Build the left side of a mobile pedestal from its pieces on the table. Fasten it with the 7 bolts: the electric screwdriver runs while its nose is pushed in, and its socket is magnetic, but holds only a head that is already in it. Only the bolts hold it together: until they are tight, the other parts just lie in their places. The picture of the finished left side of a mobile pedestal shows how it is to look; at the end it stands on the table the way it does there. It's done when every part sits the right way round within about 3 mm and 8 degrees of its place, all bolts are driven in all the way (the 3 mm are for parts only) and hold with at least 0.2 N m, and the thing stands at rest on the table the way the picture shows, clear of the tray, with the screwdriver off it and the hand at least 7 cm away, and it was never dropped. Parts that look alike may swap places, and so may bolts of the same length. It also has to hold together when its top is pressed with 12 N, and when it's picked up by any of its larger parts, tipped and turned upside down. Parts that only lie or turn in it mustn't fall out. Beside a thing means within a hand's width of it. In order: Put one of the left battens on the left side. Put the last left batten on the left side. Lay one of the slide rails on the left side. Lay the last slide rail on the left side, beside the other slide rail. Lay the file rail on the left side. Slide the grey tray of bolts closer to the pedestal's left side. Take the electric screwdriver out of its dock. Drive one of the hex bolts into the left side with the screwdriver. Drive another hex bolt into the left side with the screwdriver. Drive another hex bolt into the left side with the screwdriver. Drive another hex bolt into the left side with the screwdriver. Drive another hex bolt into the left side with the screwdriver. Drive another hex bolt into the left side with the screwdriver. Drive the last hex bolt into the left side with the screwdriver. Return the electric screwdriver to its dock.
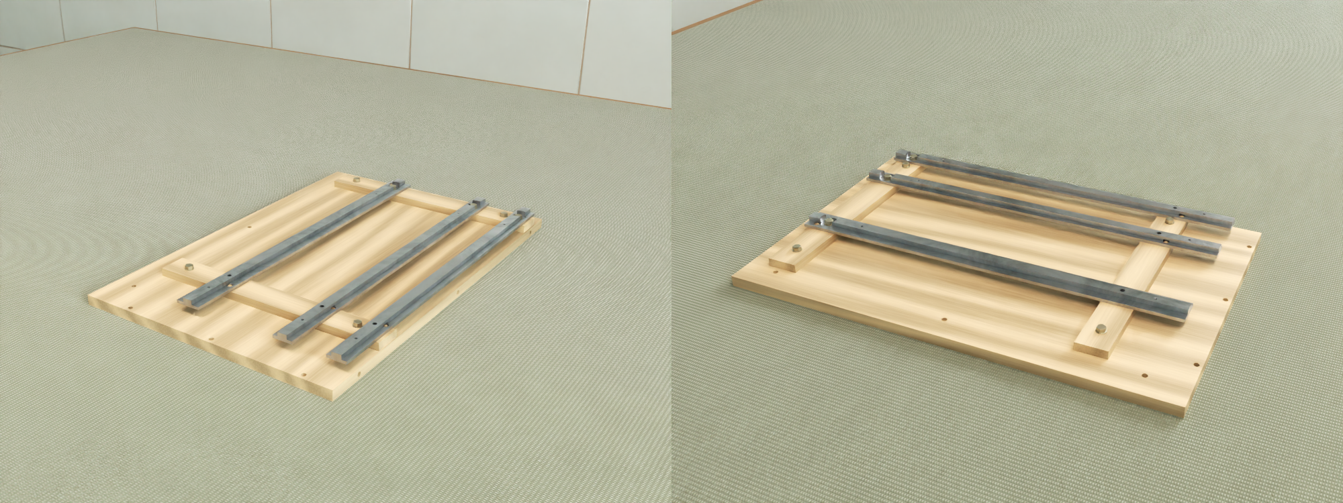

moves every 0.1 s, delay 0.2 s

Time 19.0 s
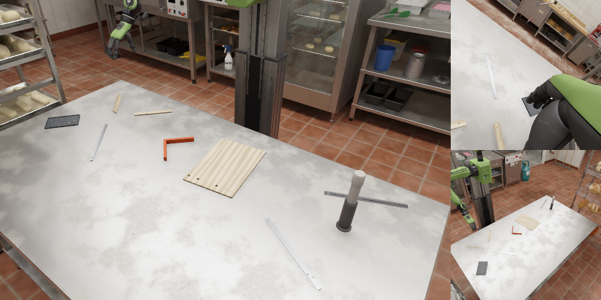C537 R377648634500600500440500420096t515488623i521606624m504606625r487607622e402539694

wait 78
Rr500499500
Ri501500500m501500500r500480501
Ri502500500m502500500r501448487
Ri502500500r502438457
Rr502459447
Rr502486461
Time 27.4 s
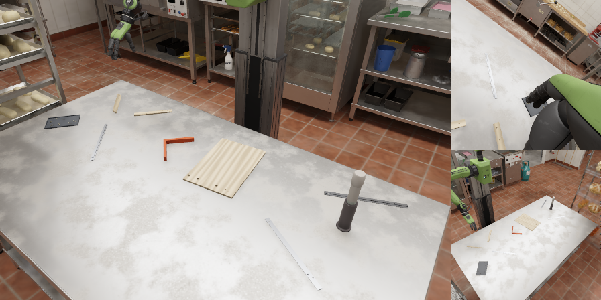C537 R377648634500600500440500420096t515488623i523605624m506606625r488554606e402539694

Rr501498487
Rr500500495
hold
hold
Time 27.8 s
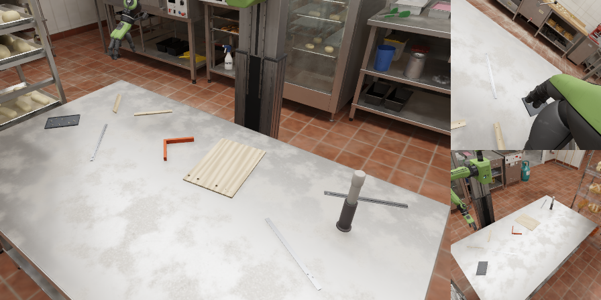C537 R377648634500600500440500420096t515488623i523606624m506606625r490539569e402539694

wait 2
R500500501t500505501i500491501m500494500
R500501505499501501500t500512501i500485501m500488500
R500503509498503502500t500512501i501486500m500488500
R501504513497504502500t500513500i501489500m500488500
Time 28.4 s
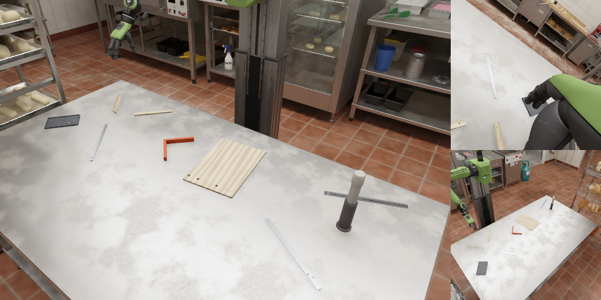C537 R377648634499600500439499420090t515493624i523596626m506600625r490540566e402540696

R501505515496505503500t500512500i500488500m500488500
R500507519495507504500t500513500i500487500m500488500
R499510523494509505500t500512500i500488500m501488500
R500514524493511505500t500511500i500495500m501488500
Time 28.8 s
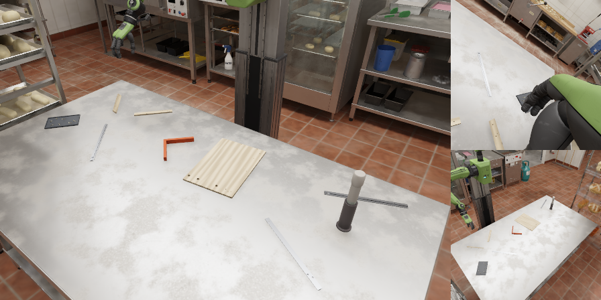C537 R376650641495600494434492426058t515509624i524580625m506584625r490540566e405548709

R500517522493513506500t500509500i500495500m500495500
R499520518494514506500t500502500m500495500
R498524512495514505500t500503500m500497500
R495528505496514504500i500498500
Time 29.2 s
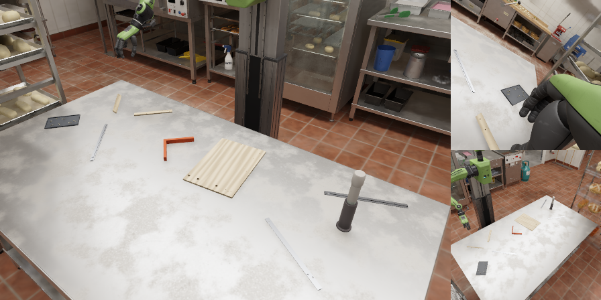C537 R376657650485598487423480440038t515520624i524572625m506574625r490540566e419572729

R492531497498516503500t501509498i499495499m500495498r500500497
R487534489500517502500t500501500i499500500m500499500r500500499
R483535481501517499500i500501500
R477536476502516496500m500502501r500500502
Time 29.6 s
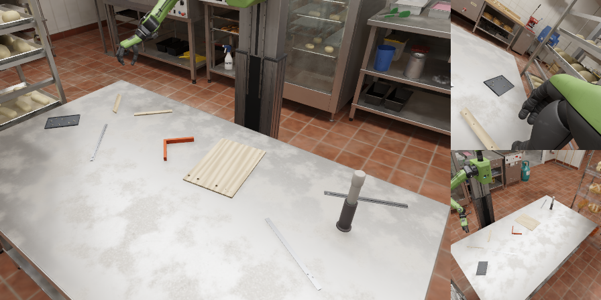C537 R372669650478597488412475459028t516526623i523569625m507569624r490540565e438605728

R473534474504515493500
R471532473504514491500
R472528475504512491500
R475522480504509491500
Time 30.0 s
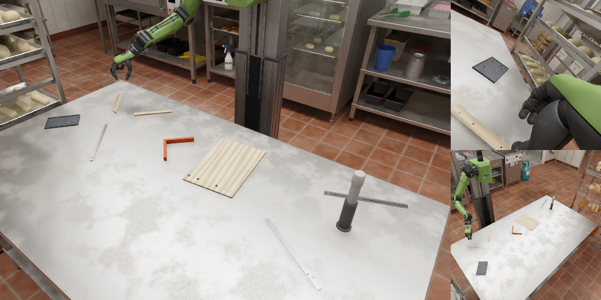C537 R363685639486599496403485479033t515522624i524571625m507571625r490540566e442626701

R480516486503507492500
R486510491502505495500
R491506496501503497500
hold
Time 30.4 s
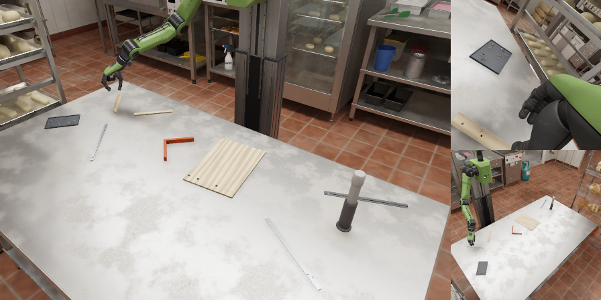C537 R355693632497600501401497488034t515522624i524571625m507571625r490540566e437627681

R498499501500501500500
hold
hold
R500500500
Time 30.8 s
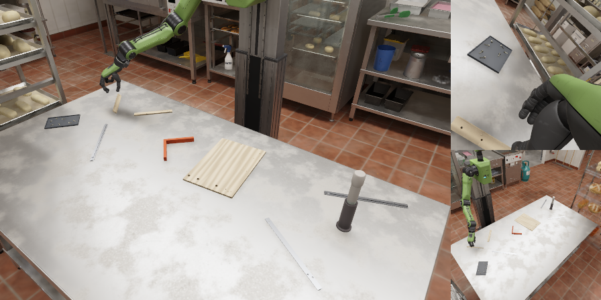C537 R354693632498600502401498490034t515522624i524571625m507571625r490540566e436626679

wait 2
R501503500
R501510500e500510500
R500517500e500518500
R500518500e500520500
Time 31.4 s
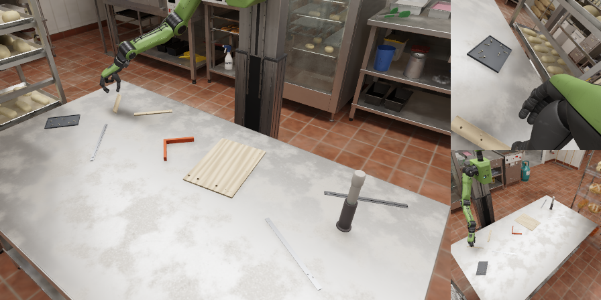C537 R354695632498600502401499490034t515522624i524571625m507571625r490540566e436627678

R500512499
Re500506500
hold
hold
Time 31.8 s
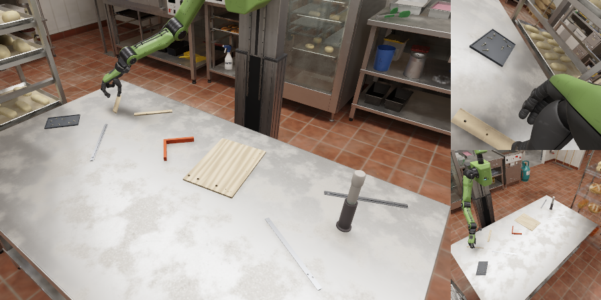C537 R354700631498600502401499490034t515522624i524571625m507571625r490540566e436633678

hold
hold
R500500500
hold
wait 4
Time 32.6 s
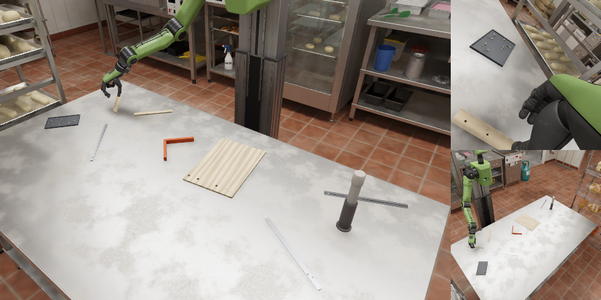C537 R354700632498600502401498490034t515522624i524571625m507571625r490540566e436633679

R500500500
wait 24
R500502500
R500506500500500499500
R500510500
R499512500500499499500
R498512500
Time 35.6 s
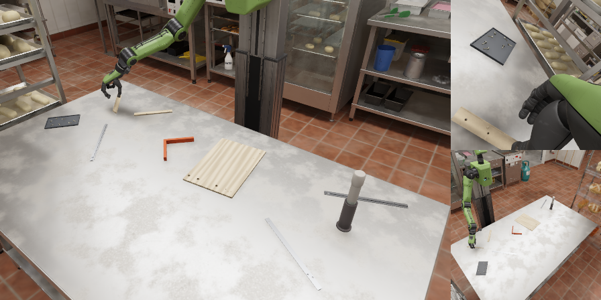C537 R354703632499600502400499490034t515522624i524571625m507571625r490540566e435633677

R499510500
R499508500
R500506500500500499500
R500505500
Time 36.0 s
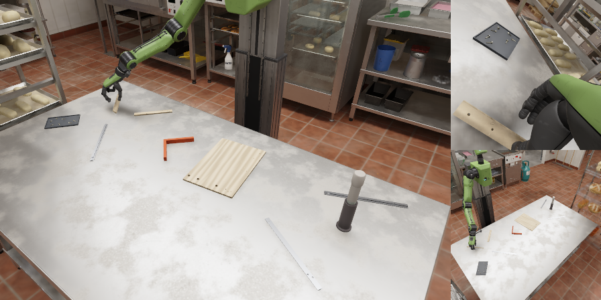C537 R354707632500600501401500489034t515522624i524571625m507571625r490540566e435633674

hold
R500501500
hold
hold
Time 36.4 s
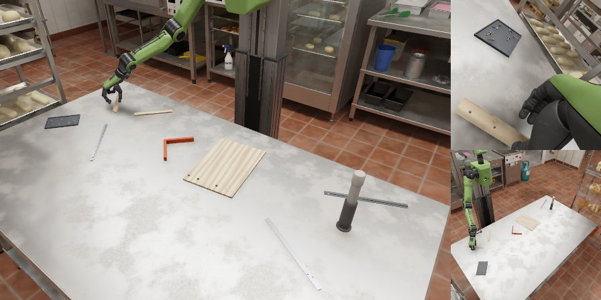C537 R354709632501600502401501489034t515522624i524571625m507571625r490540566e434632673

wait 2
R498500500
R496500499
R495500499
R495500499
R495500500
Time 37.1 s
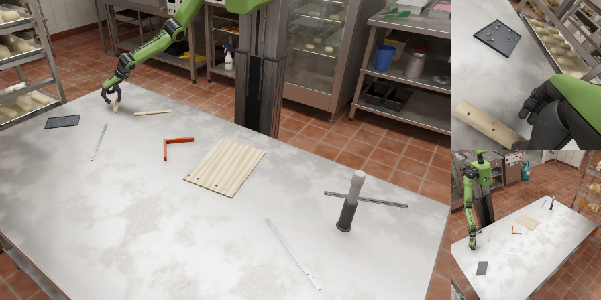C537 R352709631501600502401501489034t515522624i524571625m507571625r490540566e433632672

R495499500
R495499500
R496500500
R496500500
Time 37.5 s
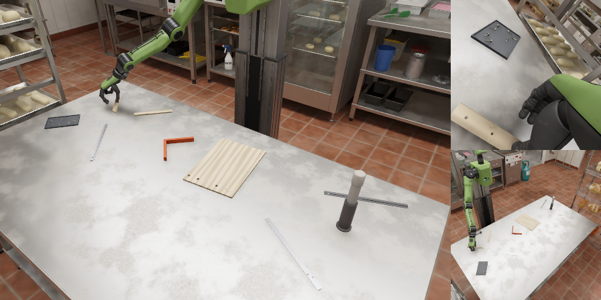C537 R350709631501600502401501489034t515522624i524571625m507571625r490540566e432630670

R496500499
R497500500
hold
Rt501502500
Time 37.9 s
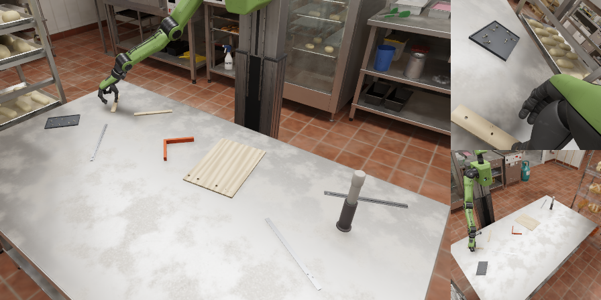C537 R349709631501600502401501489035t514521624i524571625m507571625r490540566e430629668

hold
hold
hold
Rt501502500
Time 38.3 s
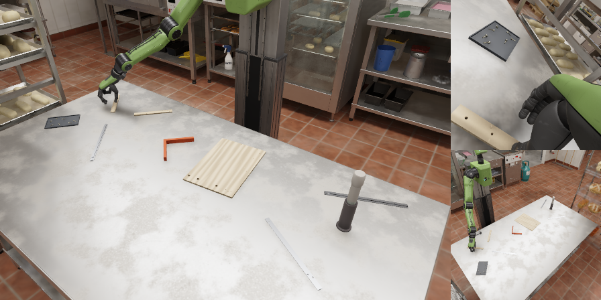C537 R349709631501600502401501489034t515521625i524571625m507571625r490540566e430629668

hold
hold
hold
Rt501502499
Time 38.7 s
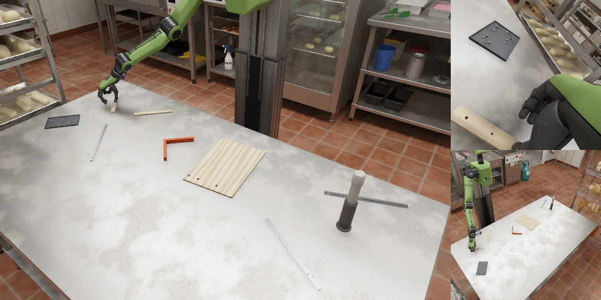C537 R349708631501600502401501489034t515522625i524571625m507571625r490540566e430629668

hold
Rt502503499
hold
Rt501502500
hold
Rt501501501
Rt501500501
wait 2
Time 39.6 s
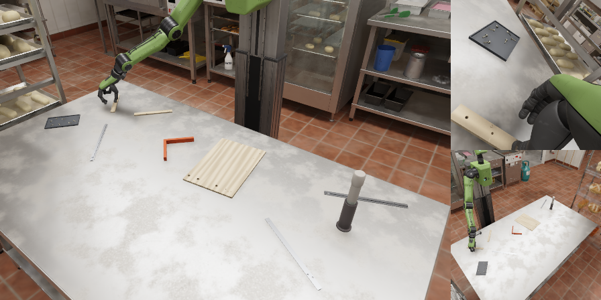C537 R349709631501600502401501489032t515523624i524571625m507571625r490540566e430629668

hold
Rt500499500
hold
hold
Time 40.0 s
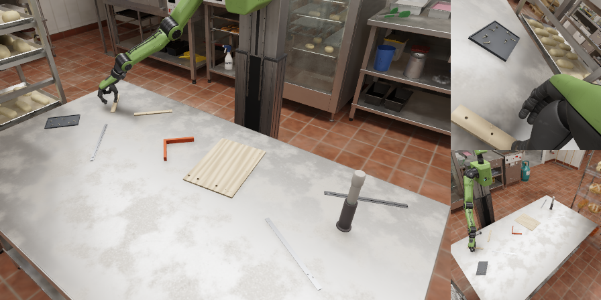C537 R349708631501600502401501489033t515523625i524571625m507571625r490540566e430629668

hold
hold
hold
hold
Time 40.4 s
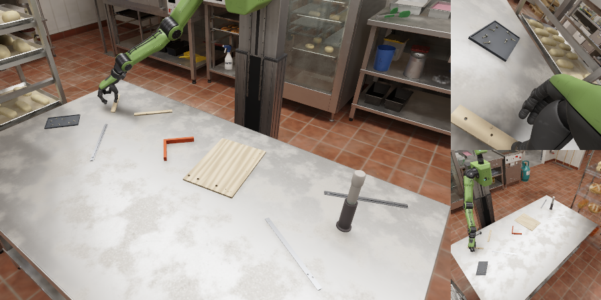C537 R349709631501600502401501489034t515522625i524571625m507571625r490540566e430629668

hold
R500500501499500501500
R502497502
R503495502t500501500
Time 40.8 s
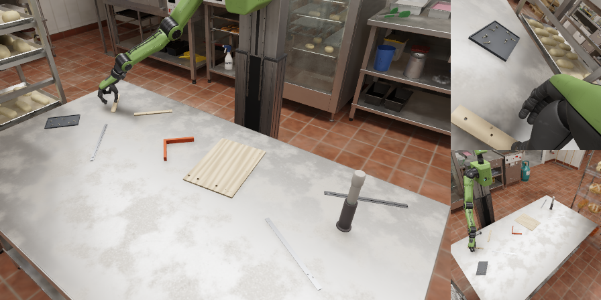C537 R349709631500600501401500489034t515522625i524571625m507571625r490540566e430629668

R502494501500500501500
R503493501499500502500t500503500m500499500
R505492502t500507499i500497500m500497499r500500498
R507490502499500502500t500510498i500496500m500495499r500500497
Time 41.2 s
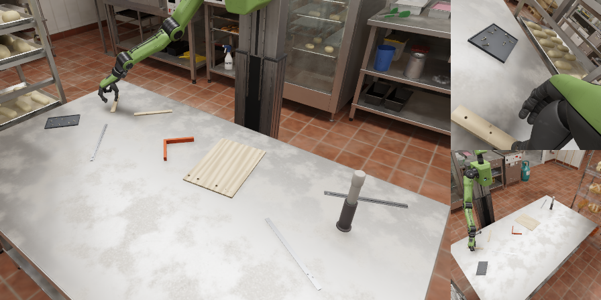C537 R350706631499600501401499489033t515523625i524571625m507571625r490540566e432631672

R508489502498500502500t500499500i500499500m500499500r501500500
R509489503498500502500r500500501
R508490502498500502500
R507493501
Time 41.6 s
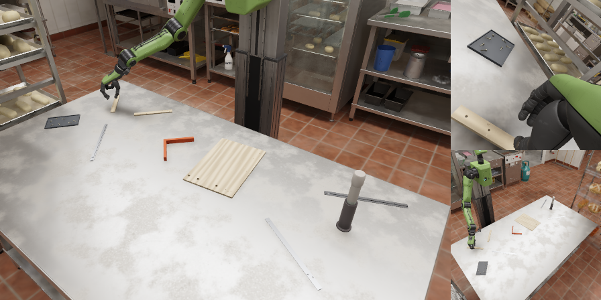C537 R353702632495600498401495490027t515527624i524569625m507569625r490540565e436633680

hold
R501499500
hold
hold
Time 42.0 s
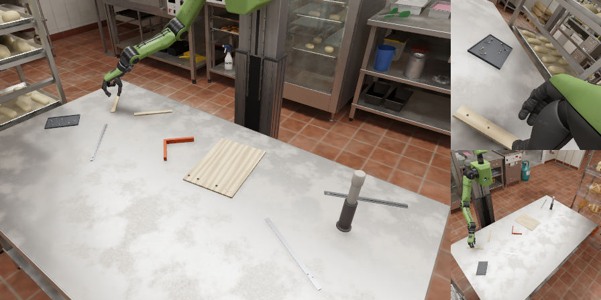C537 R354700633494600498401494490029t515524624i524569625m507569625r490540566e437634683

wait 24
R500500500
R500504500
R500510500499500499500
R500516500
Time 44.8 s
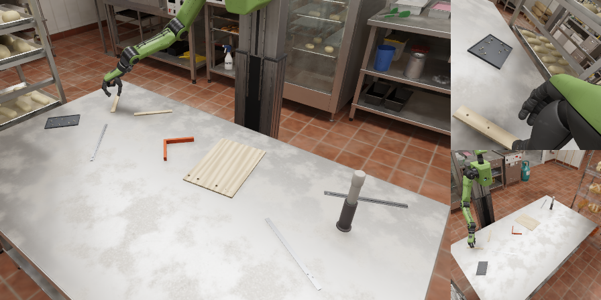C537 R354700633495600498401494490029t515524624i524569625m507569625r490540566e437634682

R499519500499499499500
R499517500
R500512500500500499500
R500509500500500499500
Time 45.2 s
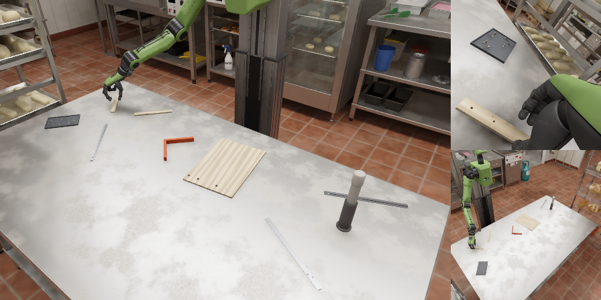C537 R354708633496600496401496489029t515524624i524569625m507569625r490540566e437634678

R500509500
R500506500
hold
hold
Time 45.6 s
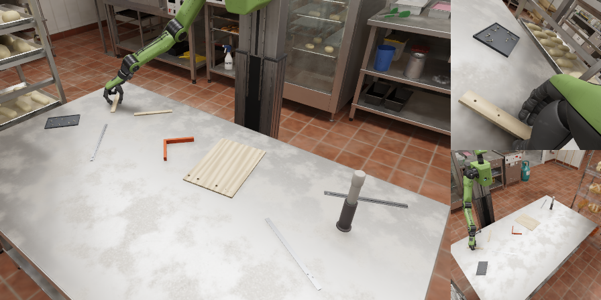C537 R354711633497600496401497489029t515524624i524569625m507569625r490540566e436634676

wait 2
Rt500504500i500497500m500497500
Rt500505500i500496500m500495500
Rt500505500i500496500
Rt500504500i500496500m500495500
Rt500504500i500496500m500495500
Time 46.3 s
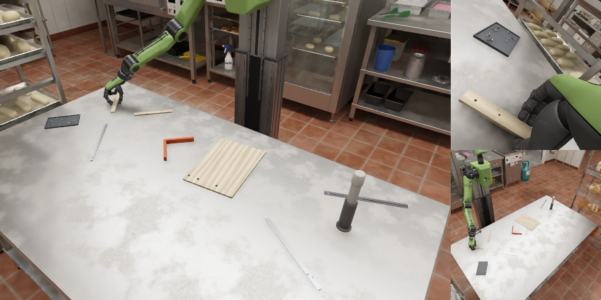C537 R354711633497600496401497489022t515528624i524566625m507565625r490540566e436634676

Rt500499500i500496500m499500500
Rt500502500i500499500m500499500
Rt500506499m500498499r500500499
Rt500506498r500500497
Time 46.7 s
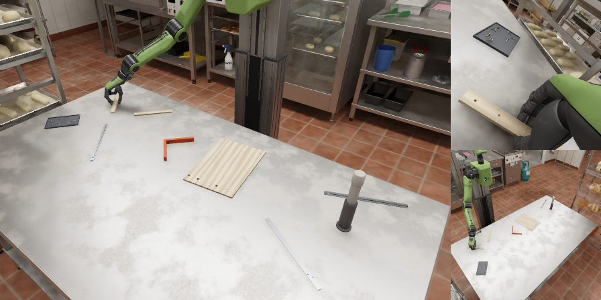C537 R354711633497600496401497489019t515529625i524563626m506564626r490540566e436634676

Rt500506498i500497499m500496499
Rr500500497
Rt500505499r500501498
Rr500501498
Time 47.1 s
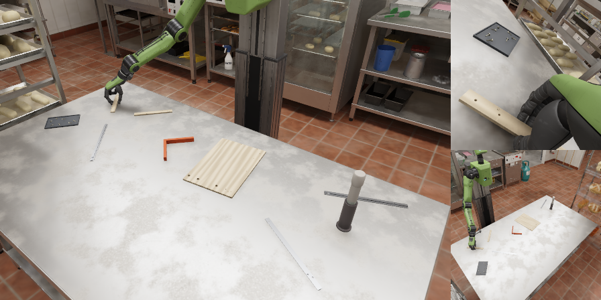C537 R354711633497600496401497489018t515530624i524563625m507563626r490540563e436634676

hold
hold
hold
Rt501506499
hold
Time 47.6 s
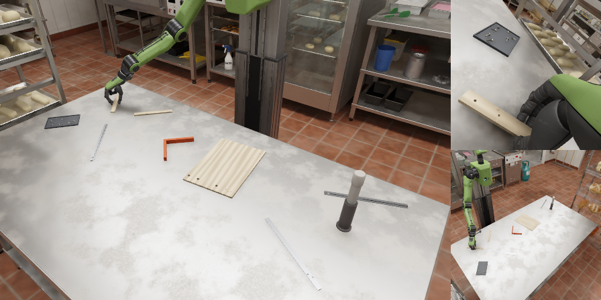C537 R354711633497600496401497489018t515530625i524563625m507563626r490541561e436634676

hold
R500498500
R500494499
R499488499500500501500
R499482500501501501500
R499476501501501502500
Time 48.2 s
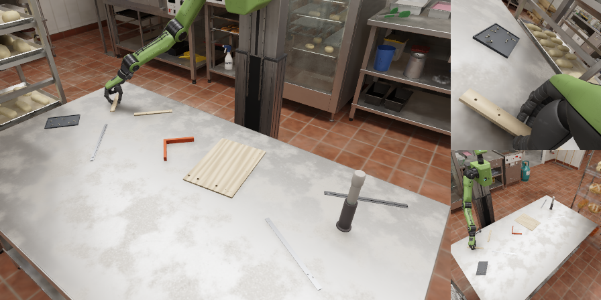C537 R354709632497600496401496489018t516530625i524563625m507563626r490541561e436634677

R501470500501501502500
R502469500501501502500
R502474500501501502500
R501482500
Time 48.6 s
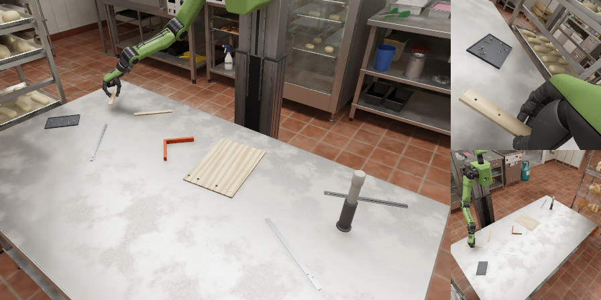C537 R354697633494600498401494490018t516530625i524563625m507563626r490541561e437634684

R501492499
hold
hold
hold
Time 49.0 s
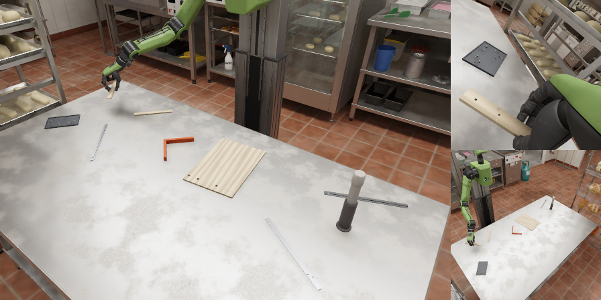C537 R354693633493600498401492491018t516530625i524563625m507563626r490541561e437633686

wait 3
R500499499 B500500503
R501499495500499500500 B500500509
R502499488500498499500 B500500519
R504499481500496499500 B500500528
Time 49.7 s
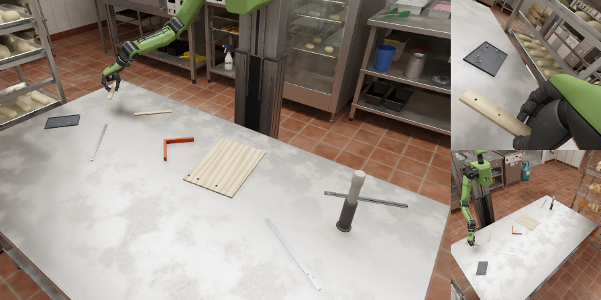C537 R355692631493600498401493490018t516530625i524563625m507563626r490541561e436633684

R505499477500495499500 B500500537
R506499477499495499500 B500500545
R507499478499496499500 B500500553
R508499480499496499500 B500500559
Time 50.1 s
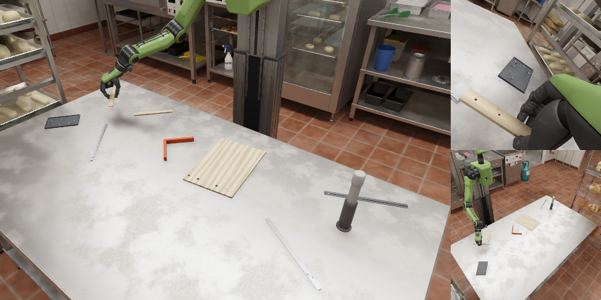C537 R362692605495600497404494474018t516530625i524563625m507563626r490541561e436634669

R508499481500496499500 B500500566
R509500483500496499500 B500500571
R509499485499496500500 B500500576
R509500488499497500500 B500500580
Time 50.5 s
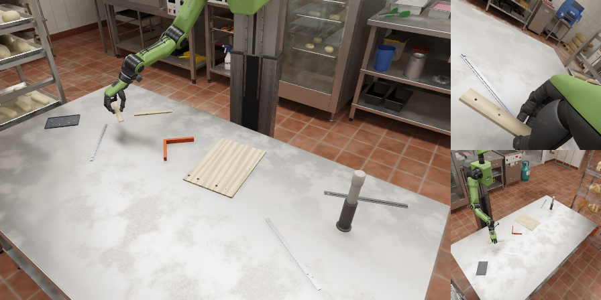C537 R380692568497600495413495451018t516530625i524563625m507563626r490541561e439634646

R507499490500498500500 B500500583
R507499492500498499500 B500500584
R506500495 B500500585
R504500498500499500500 B500500585
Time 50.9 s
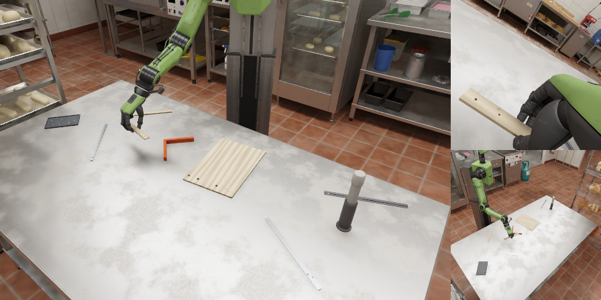C537 R411692531499600494430495429018t516530625i524563625m507563626r490541561e448635623

B500500585
B500500583
R498500502 B500500580
R494500503500501500500 B500500575
